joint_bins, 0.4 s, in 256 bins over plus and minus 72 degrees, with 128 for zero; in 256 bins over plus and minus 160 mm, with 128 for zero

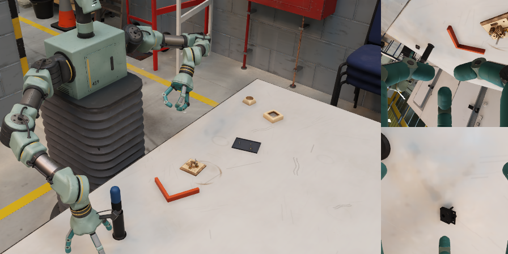R joints 93 55 -113 60 -95 79 -124, 569 -494 84, 10 9 -99, 23 -97 -7, 142, tips 0 -82 146, 71 41 146, -71 41 146. L joints 48 67 -47 140 -108 63 129, 368 134 208, 22 -73 -64, 25 68 -69, 26, tips 0 21 132, 19 -10 132, -18 -10 133. Torso joints 329. Base. Camera 1406 -1093 1204, -51 65 -56, 78 62 2

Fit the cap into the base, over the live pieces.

127 132 127 137 122 122 162 136 128 153 132 97 110 132 160 110 132 126 128 127 128 127 126 127 47 128 128 128 128 128 128 128 128 128 134 128 128 128
